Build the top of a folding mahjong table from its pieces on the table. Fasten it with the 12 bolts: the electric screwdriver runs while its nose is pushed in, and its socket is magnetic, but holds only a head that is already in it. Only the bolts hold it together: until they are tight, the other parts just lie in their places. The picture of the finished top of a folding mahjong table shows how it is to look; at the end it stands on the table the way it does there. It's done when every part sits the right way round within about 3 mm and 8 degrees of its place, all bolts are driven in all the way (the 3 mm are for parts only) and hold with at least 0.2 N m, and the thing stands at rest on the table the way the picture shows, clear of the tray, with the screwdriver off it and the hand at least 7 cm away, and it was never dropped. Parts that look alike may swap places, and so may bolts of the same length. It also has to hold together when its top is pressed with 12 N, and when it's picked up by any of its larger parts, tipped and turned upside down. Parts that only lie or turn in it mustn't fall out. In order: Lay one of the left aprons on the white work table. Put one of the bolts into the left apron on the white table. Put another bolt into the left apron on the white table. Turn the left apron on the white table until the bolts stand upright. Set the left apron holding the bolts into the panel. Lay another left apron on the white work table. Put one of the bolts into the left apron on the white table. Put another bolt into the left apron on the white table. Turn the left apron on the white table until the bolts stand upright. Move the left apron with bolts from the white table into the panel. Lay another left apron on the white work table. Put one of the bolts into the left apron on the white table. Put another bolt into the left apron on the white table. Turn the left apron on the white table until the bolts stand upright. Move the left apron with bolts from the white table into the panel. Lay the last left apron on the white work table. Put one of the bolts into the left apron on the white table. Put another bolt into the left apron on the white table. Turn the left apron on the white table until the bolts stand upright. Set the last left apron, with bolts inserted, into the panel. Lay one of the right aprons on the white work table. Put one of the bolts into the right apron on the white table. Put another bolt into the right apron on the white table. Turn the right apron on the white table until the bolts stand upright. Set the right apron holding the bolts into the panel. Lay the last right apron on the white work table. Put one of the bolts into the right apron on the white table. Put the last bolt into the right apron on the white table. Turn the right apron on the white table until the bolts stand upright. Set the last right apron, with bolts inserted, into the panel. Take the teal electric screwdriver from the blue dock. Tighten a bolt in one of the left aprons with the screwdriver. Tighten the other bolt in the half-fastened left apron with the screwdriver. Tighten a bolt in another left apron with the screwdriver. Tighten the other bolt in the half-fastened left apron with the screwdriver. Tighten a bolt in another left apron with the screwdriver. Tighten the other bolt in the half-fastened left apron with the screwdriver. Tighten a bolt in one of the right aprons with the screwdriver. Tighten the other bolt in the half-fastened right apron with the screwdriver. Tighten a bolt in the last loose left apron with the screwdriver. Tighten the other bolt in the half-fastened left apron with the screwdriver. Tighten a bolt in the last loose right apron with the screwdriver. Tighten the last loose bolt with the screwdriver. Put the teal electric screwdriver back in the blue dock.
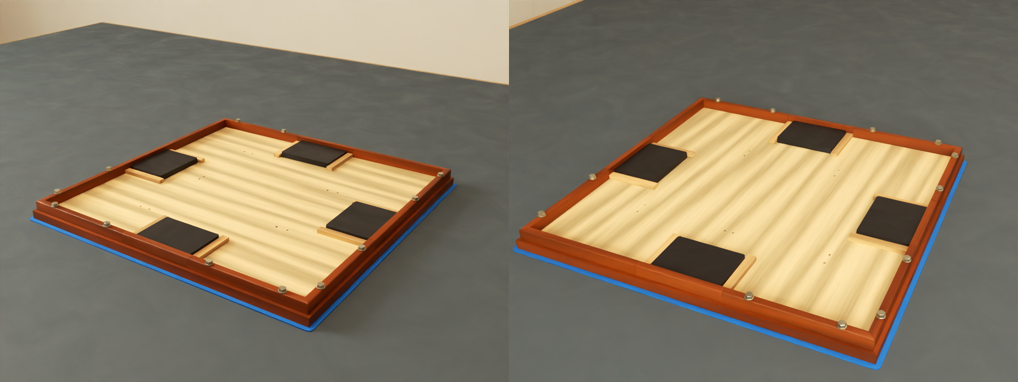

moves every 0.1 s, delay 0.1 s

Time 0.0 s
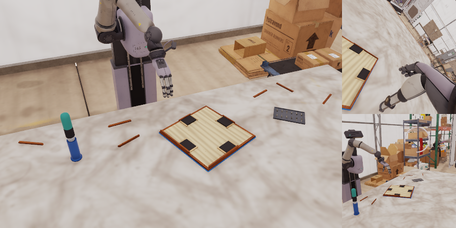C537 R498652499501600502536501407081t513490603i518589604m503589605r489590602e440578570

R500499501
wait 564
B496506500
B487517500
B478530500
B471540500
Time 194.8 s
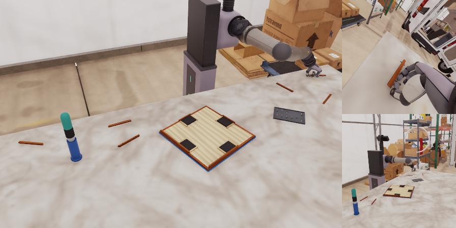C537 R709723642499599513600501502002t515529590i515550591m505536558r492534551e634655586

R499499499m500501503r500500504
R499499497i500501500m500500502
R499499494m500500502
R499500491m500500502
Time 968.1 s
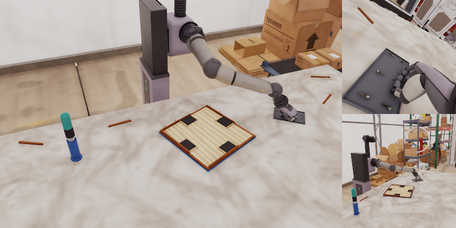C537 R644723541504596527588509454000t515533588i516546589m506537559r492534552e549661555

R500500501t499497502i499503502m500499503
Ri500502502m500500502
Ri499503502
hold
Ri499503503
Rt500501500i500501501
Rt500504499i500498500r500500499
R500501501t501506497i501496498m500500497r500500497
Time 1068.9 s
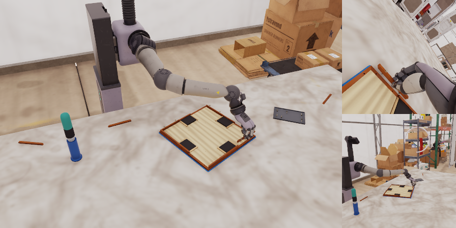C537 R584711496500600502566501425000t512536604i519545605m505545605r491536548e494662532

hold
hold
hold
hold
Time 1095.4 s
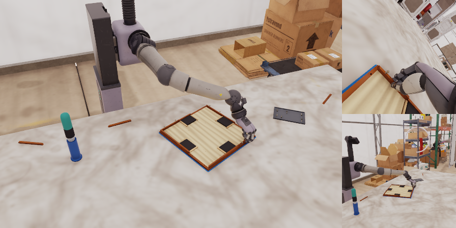C537 R586717497500600501566501425000t513534604i520543605m505544604r492535548e498657533

Rt500497500i500504500m500504500
Rt500497500i500503500m500503500
Ri500504500r500499502
Rm500501500r500499504
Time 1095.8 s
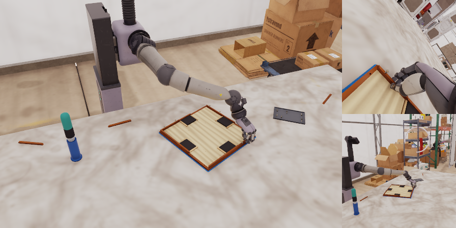C537 R586717497500600501566501425003t513531604i520546605m505548605r492535548e498657533

Rm500501501r500499505
Rt500499500r500499504
Rr500500503
Rr500500502
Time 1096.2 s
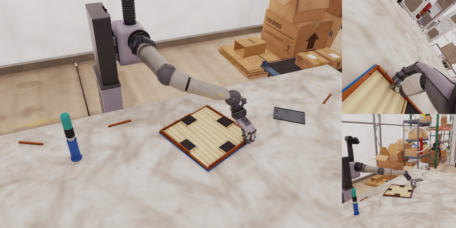C537 R586717497500600501566501425007t513530604i520549605m505549605r492534554e498657533

hold
hold
hold
hold
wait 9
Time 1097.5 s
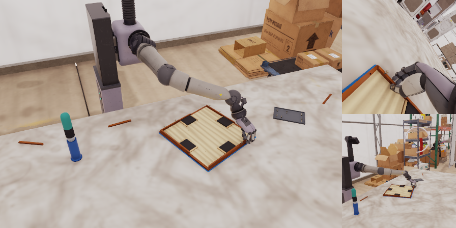C537 R586717497500600501566501425007t513529604i520549605m505549605r492534555e498657533

hold
hold
hold
hold
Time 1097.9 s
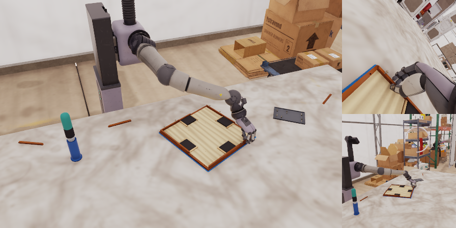C537 R586717497500600501566501425007t513529604i520549605m505549605r492534555e498657533

hold
hold
hold
hold
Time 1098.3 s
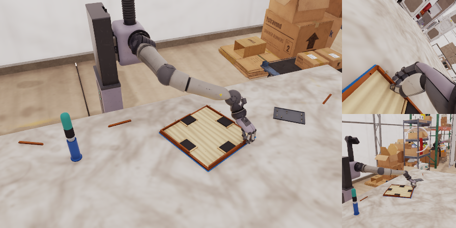C537 R586717497500600501566501425007t513529604i520549605m505549605r492534555e498657533

hold
hold
hold
hold
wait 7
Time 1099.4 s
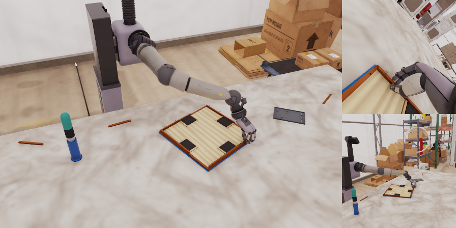C537 R586717497500600501566501425007t513529604i520549605m505549605r492534555e498657533

hold
hold
Rt500498500i500502500m500502500
hold
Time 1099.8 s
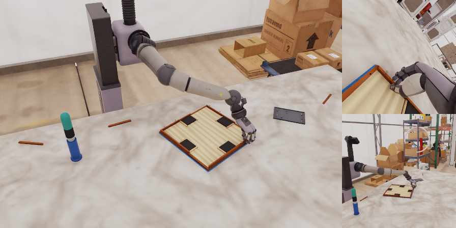C537 R586717497500600501566501425007t513529604i520549605m505549605r492534555e498657533

Rt500495500i500505500m500505500
hold
hold
hold
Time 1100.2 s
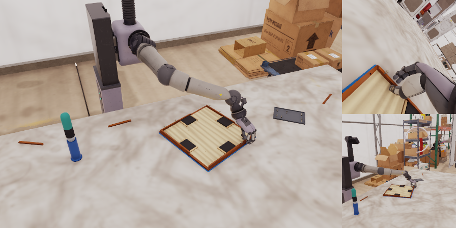C537 R586717497500600501566501425015t513525604i520553605m505553605r492534555e498657533

R499498501
R499495501
R499491501
R499484501
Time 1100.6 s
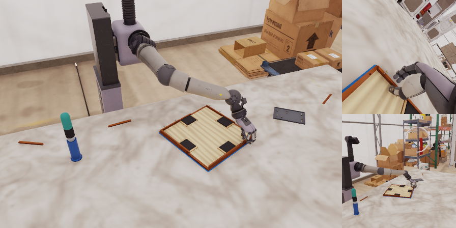C537 R586716497500600501566501425018t513524604i520554605m505554605r492534555e498658533

R499479501
R500478501
R499481501
R499486502
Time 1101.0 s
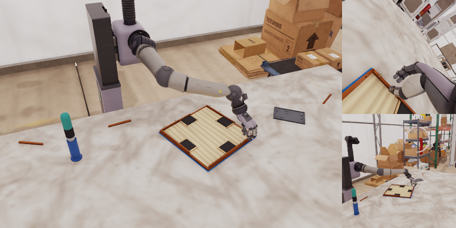C537 R586709497500600501566501425018t513524604i520554605m505554605r492534555e497659532

R499490501
R499495501
hold
hold
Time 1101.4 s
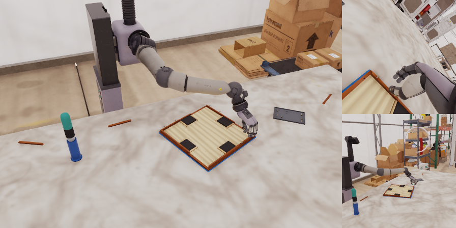C537 R586707497500600501566501425018t513524604i520554605m505554605r492534555e496659532

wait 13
Rt500498501i500503501m500500499
Rt500491502i499512502m499492493
Rt500479501i497523501m499483478
Rt500471499i497528498m500483465
Rt500474497i494522496m501492468
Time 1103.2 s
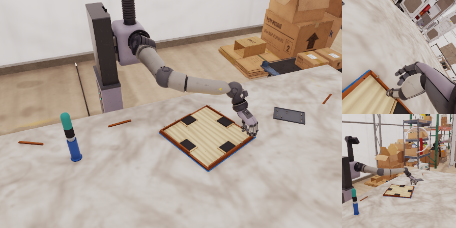C537 R586707497500600501566501425033t513510606i518572607m504540590r492534555e496659532

Rm501499483
Rm501499494
Rm500500496
hold
